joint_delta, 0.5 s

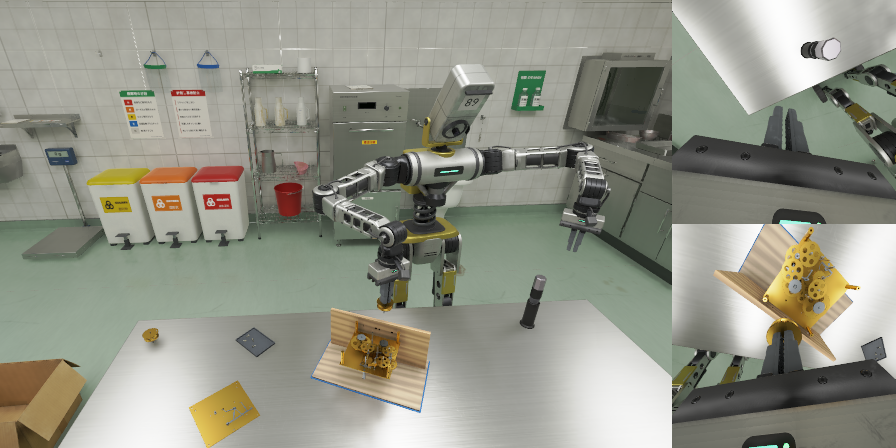R joints 78 65 -80 93 83 -89 12, 459 -373 1002, 1 -3 -100, 28 -96 3, 4. L joints 109 61 -111 105 99 -84 -9, 430 298 1055, -1 -1 -100, -77 -64 1, 7. Torso joints 490. Base. Camera 1222 -718 1650, -87 22 -44, 25 97 0

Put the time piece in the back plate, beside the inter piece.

R493533510453501502442496 L501500500500500500500502 B500500500
